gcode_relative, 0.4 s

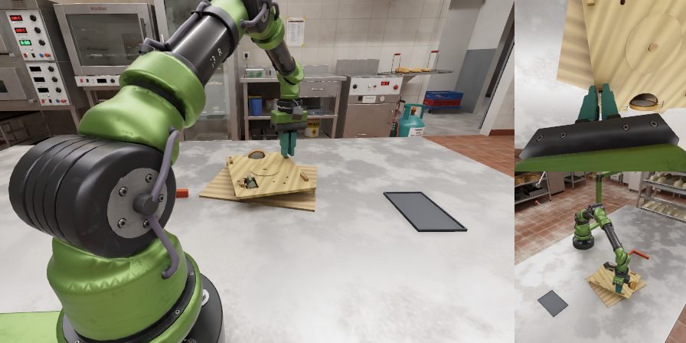R 503 -233 60, 0 -1 -100, -26 96 -1, 11. Camera -174 -122 314, 90 -2 -43, -3 -100 -1

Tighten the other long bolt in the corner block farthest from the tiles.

G91 G1 X1.5 Y-3.0 Z1.1 A0.4 B0.1 C33.9 S11.1
